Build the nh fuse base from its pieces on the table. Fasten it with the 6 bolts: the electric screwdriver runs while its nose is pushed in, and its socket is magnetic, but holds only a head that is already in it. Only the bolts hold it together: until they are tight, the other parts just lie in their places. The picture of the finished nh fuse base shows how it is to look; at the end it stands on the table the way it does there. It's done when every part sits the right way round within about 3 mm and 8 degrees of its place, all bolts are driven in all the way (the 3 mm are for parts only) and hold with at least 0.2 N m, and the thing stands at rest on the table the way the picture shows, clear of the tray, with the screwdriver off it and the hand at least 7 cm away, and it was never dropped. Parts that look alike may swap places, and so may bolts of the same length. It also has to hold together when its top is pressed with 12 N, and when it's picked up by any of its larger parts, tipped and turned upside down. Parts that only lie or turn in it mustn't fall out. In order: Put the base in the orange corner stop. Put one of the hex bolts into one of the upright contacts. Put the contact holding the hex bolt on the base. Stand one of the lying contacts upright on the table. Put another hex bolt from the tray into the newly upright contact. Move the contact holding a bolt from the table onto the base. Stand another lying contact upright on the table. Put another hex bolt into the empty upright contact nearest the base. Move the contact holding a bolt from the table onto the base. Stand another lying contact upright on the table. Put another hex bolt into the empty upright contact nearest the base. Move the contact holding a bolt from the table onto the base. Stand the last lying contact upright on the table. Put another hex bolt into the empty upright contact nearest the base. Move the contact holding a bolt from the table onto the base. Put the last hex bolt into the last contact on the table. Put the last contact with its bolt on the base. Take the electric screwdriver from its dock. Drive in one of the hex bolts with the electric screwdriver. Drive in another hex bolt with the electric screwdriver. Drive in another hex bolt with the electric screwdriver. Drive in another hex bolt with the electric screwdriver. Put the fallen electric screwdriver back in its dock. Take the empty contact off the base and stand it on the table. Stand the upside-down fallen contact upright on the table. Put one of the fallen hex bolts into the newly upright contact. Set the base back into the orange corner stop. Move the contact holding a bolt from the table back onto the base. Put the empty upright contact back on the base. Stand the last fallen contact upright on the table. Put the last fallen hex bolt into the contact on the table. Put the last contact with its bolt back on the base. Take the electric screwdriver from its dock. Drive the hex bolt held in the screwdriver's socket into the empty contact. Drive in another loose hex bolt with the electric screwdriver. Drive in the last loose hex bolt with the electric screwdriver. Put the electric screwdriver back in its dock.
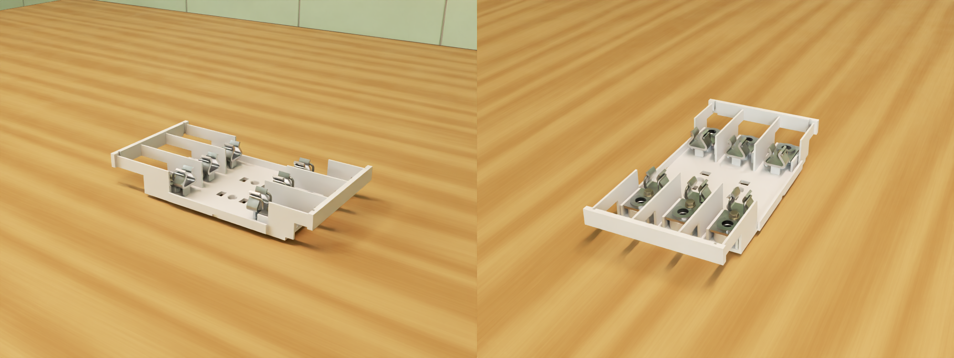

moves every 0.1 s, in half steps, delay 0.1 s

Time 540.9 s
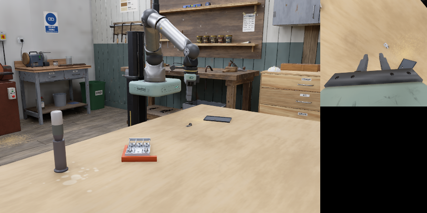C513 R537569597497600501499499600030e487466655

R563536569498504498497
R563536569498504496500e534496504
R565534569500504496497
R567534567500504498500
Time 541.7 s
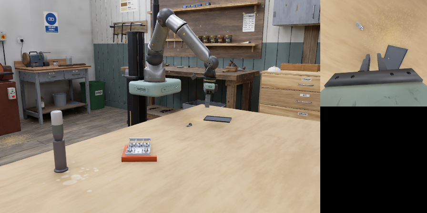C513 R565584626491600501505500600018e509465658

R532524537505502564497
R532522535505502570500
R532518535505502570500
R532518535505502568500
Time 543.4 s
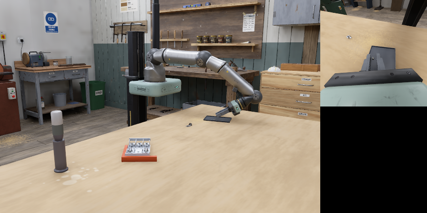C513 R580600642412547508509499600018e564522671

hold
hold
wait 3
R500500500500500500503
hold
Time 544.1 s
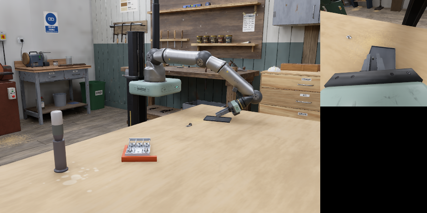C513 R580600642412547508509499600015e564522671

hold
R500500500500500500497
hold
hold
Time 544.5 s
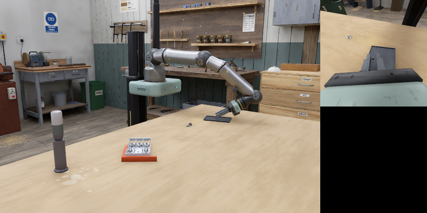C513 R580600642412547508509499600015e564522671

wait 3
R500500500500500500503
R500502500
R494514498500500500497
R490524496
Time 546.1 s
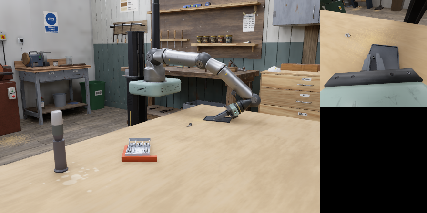C513 R578604641412547508509499600014e564525670

hold
hold
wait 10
R498504502
R498502502500502498500
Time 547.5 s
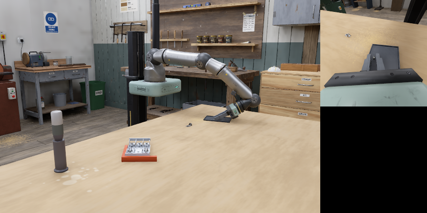C513 R578604641412547508509499600014e564525671

hold
hold
hold
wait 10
R500502500500500500497
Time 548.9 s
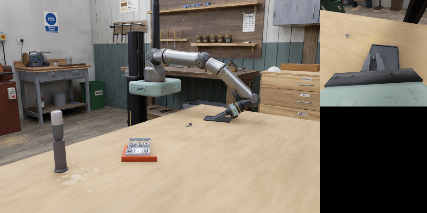C513 R578604641412547509510499600014e564525670

hold
R500502500500500500497
hold
R500502500500500500497
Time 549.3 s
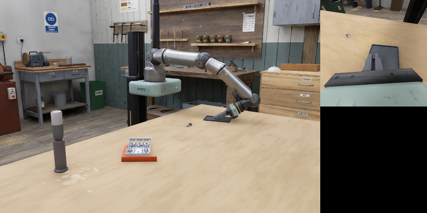C513 R578604641412547509510499600007e564525670

hold
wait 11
R500488500
R500464500
R492444494500496494500
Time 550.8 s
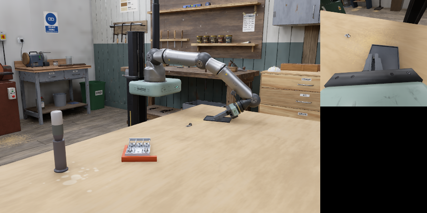C513 R578603641412547509510499600006e564524670

R481436487499492486500
R469450475499484472500
R460480466500474456500
R452500462502470450500
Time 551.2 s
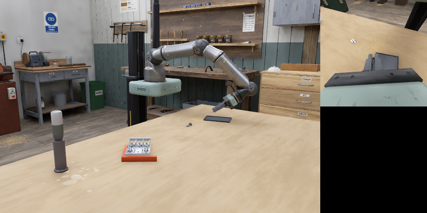C513 R574592638418557502502499600006e558502667

R448508462506470448500
R450508462510468448500
R448506464512468449500
R450508466514470451500
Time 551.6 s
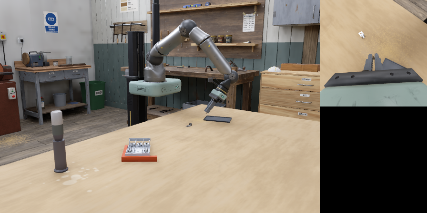C513 R562592630448584489478499598006e537477662

R452508466516470453500e373464472
R450510464518470455500
R446512464522472455500
R448510464526472457500
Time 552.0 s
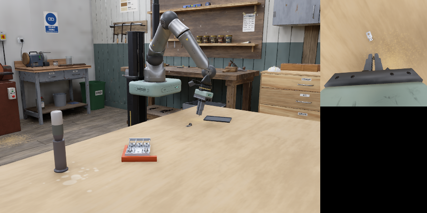C513 R551594622483598492455499589006e509468656

R448508464526472459500
R454510468522476465500
R467512475519482473500
R483518485513488483500
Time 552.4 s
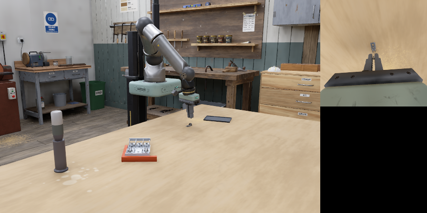C513 R540596615513599510437500578006e477479648

R492524494
R500520500
R502512500
R500506500
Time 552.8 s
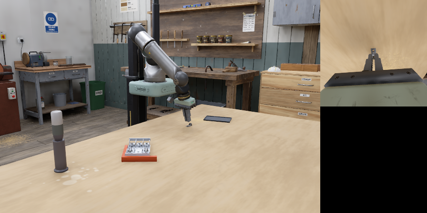C513 R537600613520597517433500575006e470487646

R500504500
hold
hold
hold
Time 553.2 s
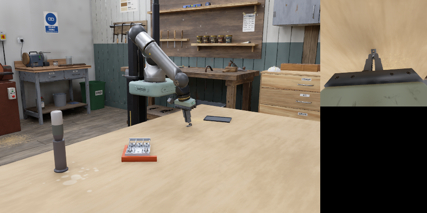C513 R537601613519597517433500575006e470487646

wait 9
R500504500
R500514502
R502520502
R502516502
hold
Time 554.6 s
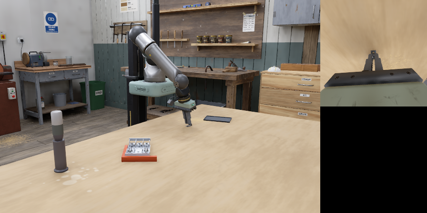C513 R538603613519597517433500575006e471489645

hold
R500500500
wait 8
R500504500
R500508500
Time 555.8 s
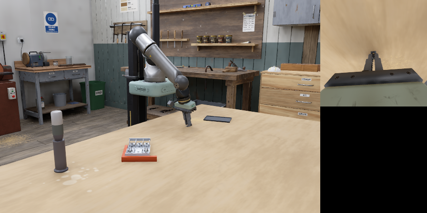C513 R538604613520597517433500575006e471489645

hold
hold
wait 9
R500502500500500500507
hold
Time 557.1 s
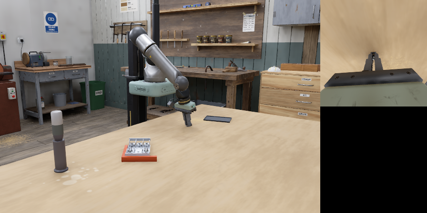C513 R538605613519597517433500575006e471490644

R500502500500500500532
R500492500500506502500
R502478500498518502500
R502478502496540506500
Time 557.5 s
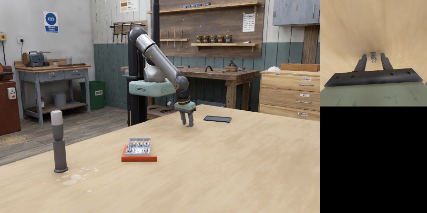C513 R538605613519597517435500576042e472489645

R502488502495566512500
R502496502495580516500
R502496502497586516500
R502496502499588516500
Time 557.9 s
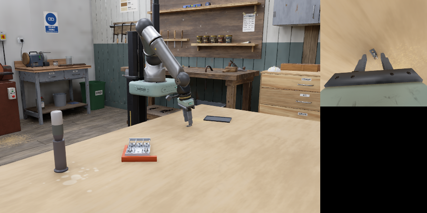C513 R538602614515599503483499599042e487474650

R502496502501586518500
R500496502505582518500
R500498502507578514500
R500500502507564512500
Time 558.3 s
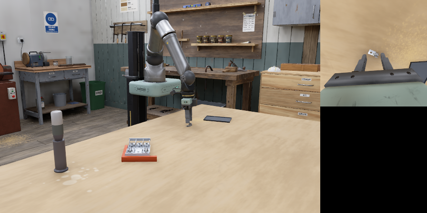C513 R539601614504600499540500592042e501469653

R502500502504546508500
R502500502504528504500
R498500500502516502500
R500500500502508502500
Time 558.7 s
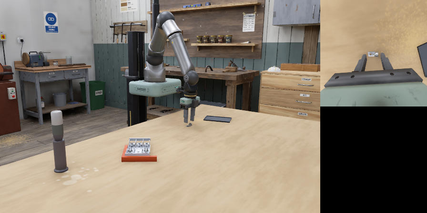C513 R539601614498600503571500570042e508469655

R502500500502504502500
R500500500500502500500
hold
hold
